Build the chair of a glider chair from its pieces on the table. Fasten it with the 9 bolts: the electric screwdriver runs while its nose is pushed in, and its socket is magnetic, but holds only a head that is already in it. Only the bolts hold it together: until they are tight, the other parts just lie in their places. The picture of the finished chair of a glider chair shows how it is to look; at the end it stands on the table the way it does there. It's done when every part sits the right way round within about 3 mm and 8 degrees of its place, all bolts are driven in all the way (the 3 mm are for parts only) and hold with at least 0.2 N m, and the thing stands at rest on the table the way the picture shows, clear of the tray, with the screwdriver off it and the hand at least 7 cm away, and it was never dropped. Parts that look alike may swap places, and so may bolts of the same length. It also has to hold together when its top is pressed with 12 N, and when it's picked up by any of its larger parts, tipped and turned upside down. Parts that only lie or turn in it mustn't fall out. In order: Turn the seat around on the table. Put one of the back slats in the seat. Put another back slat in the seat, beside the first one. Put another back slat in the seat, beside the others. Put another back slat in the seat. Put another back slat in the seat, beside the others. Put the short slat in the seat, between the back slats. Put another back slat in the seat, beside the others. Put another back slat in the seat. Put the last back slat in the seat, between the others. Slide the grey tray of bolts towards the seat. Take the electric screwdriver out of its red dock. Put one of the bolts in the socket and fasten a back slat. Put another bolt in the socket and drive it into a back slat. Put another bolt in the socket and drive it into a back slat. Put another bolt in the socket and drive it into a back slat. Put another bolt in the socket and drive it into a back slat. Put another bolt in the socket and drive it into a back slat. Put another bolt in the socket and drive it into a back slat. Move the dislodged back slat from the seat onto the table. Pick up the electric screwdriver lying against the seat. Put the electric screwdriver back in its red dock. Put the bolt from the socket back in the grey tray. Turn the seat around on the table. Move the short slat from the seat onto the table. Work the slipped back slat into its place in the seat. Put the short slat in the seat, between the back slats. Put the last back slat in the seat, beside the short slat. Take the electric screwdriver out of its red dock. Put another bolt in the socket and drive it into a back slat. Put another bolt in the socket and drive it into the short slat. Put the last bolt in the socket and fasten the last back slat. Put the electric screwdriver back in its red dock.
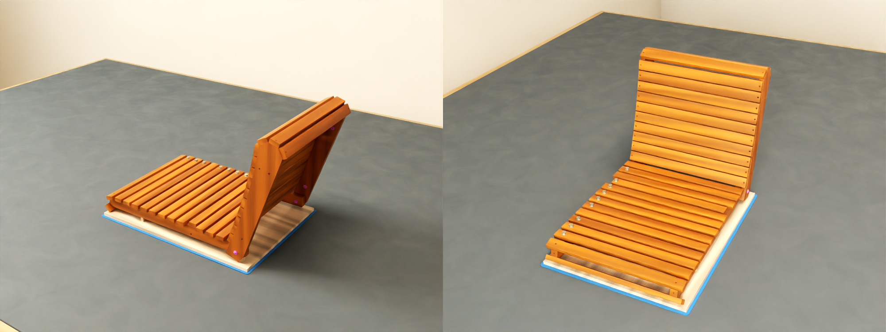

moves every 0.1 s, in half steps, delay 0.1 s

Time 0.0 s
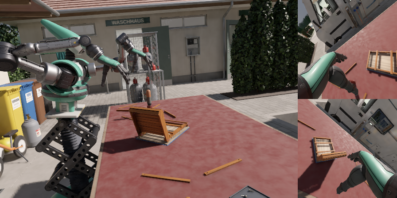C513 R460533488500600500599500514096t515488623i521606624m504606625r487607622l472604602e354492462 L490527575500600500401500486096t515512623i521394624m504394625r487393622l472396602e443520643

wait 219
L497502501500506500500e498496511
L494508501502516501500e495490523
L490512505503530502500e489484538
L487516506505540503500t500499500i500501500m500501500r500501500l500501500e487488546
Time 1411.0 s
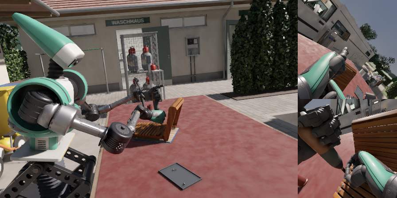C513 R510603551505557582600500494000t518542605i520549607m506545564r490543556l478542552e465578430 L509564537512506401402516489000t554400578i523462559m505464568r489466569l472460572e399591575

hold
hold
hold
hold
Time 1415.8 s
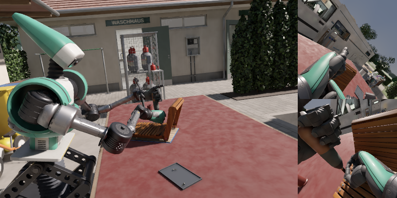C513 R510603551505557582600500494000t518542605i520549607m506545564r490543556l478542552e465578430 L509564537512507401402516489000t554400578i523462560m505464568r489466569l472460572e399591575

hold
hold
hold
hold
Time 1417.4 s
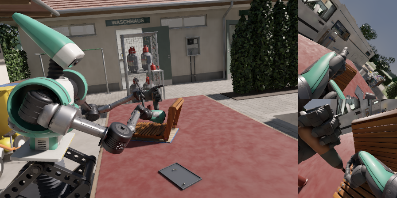C513 R510603551505557582600500494000t518542605i520549607m506545564r490543556l478542552e465578430 L509564537512507401402516489000t554400578i523462560m505464569r489466569l472460572e399591575

hold
hold
hold
hold
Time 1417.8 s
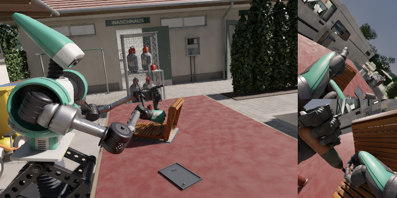C513 R510603551505557582600500494000t518542605i520549607m506545564r490543556l478542552e465578430 L509564537512507401402516489000t554400578i523462560m505464569r489466569l472460572e399591575

hold
hold
hold
hold
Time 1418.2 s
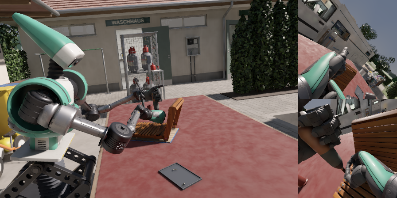C513 R510603551505557582600500494000t518542605i520549607m506545564r490543556l478542552e465578430 L509564537512507401402516489000t554400578i523462560m505464569r489466569l472460572e399591575

hold
hold
hold
hold
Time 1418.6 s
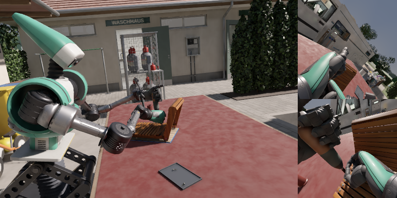C513 R510603551505557582600500494000t518542605i520549607m506545564r490543556l478542552e465578430 L509564537512507401402516489000t554400578i523462560m505464569r489466569l472460572e399591575

hold
hold
hold
hold
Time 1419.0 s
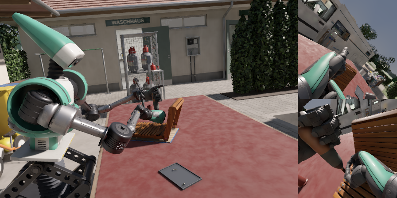C513 R510603551505557582600500494000t518542605i520549607m506545564r490543556l478542552e465578430 L509564537512507401402516489000t554400578i523462560m505464569r489466569l472460572e399591575

hold
hold
hold
hold
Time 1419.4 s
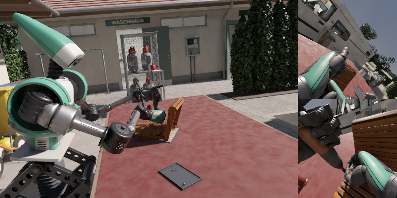C513 R510603551505557582600500494000t518542605i520549607m506545564r490543556l478542552e465578430 L509564537512507401402516489000t554400578i523461560m505464569r489466569l472460572e399591575

hold
hold
hold
hold
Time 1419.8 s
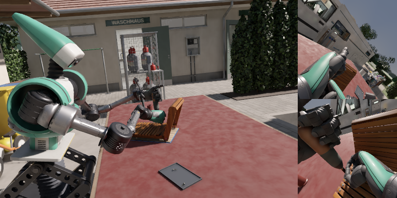C513 R510603551505557582600500494000t518542605i520549607m506545564r490543556l478542552e465578430 L509564537512507401402516489000t554400578i523461560m505464569r489466569l472460572e399591575

hold
hold
Li500499499
hold
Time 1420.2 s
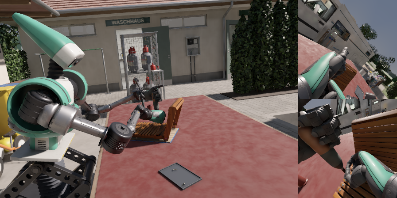C513 R510603551505557582600500494000t518542605i520549607m506545564r490543556l478542552e465578430 L509564537512507401402516489000t554400578i523461560m505464569r489466569l472460572e399591575

hold
hold
hold
hold
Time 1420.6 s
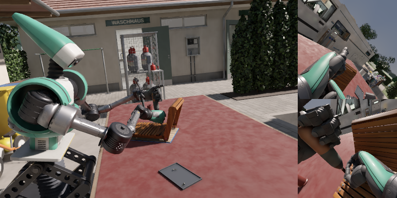C513 R510603551505557582600500494000t518542605i520549607m506545564r490543556l478542552e465578430 L509564537512507401402516489000t554400578i523461560m505464569r489466569l472460572e399591575

hold
hold
hold
Ll500501498
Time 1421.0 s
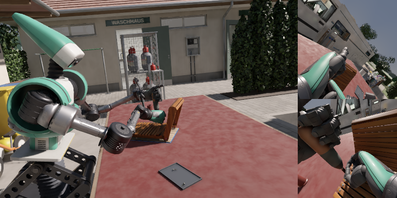C513 R510603551505557582600500494000t518542605i520549607m506545564r490543556l478542552e465578430 L509564537512507401402516489000t554400578i523461560m505464569r489466569l472460572e399591575

Rt501499500i500502499m500499502r500499502l500499501
Rt500491502i499510500m500498507r500497504l501498505
Rt500486502i498515501m500500508r500498508l501498507
Ri498513501m500500506r500499504
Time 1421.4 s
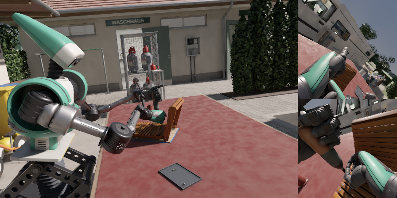C513 R510603551505557582600500494000t518538606i520555607m506543568r490541559l479540554e465578430 L509564537512507401402516489000t554400578i523461560m506464570r489466570l472460573e399591575

Rt500492501m500500505r500500505l500499504 Li499499499
Rt500497500
hold
R499500502
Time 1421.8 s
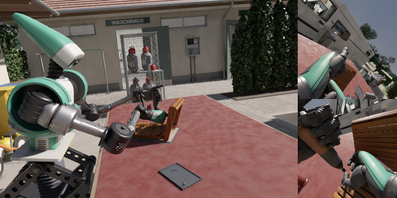C513 R510603551505557582600500494011t518528607i518566608m506543574r490541565l479539560e465578430 L509564537512507401402516489000t554400578i523461559m505464567r489466568l472460571e399591575

R493500503
R487500506
R488500511
R495502516
